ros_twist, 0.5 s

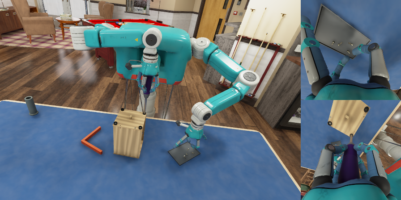R 405 8 333, 4 0 -100, -95 32 -4, 25, tips 0 -19 123, 18 0 123, 0 19 122, -19 0 123. L 425 265 51, 0 0 -100, -89 -46 0, 14, tips 0 14 111, 96 0 109, 0 -14 111, -96 0 109. Base. Camera 1038 39 695, -83 -1 -55, -9 99 11

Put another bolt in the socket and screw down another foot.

right_twist: {linear: {x: -0.010, y: 0.011, z: -0.008}, angular: {x: -0.09, y: -0.09, z: 0.00}}
right_gripper: {position: 0.010}
right_thumb: {thumb_x: 0.000, thumb_y: 0.000, thumb_z: 0.000}
right_index: {index_x: 0.000, index_y: 0.000, index_z: 0.000}
right_middle: {middle_x: 0.000, middle_y: 0.000, middle_z: 0.000}
right_ring: {ring_x: 0.000, ring_y: 0.000, ring_z: 0.000}
left_twist: {linear: {x: 0.000, y: 0.000, z: 0.000}, angular: {x: 0.00, y: 0.00, z: 0.00}}
left_gripper: {position: 0.014}
left_thumb: {thumb_x: 0.000, thumb_y: 0.000, thumb_z: 0.000}
left_index: {index_x: 0.000, index_y: 0.000, index_z: 0.000}
left_middle: {middle_x: 0.000, middle_y: 0.000, middle_z: 0.000}
left_ring: {ring_x: 0.000, ring_y: 0.000, ring_z: 0.000}
cmd_vel: {linear: {x: 0.000, y: 0.000}, angular: {z: 0.000}}
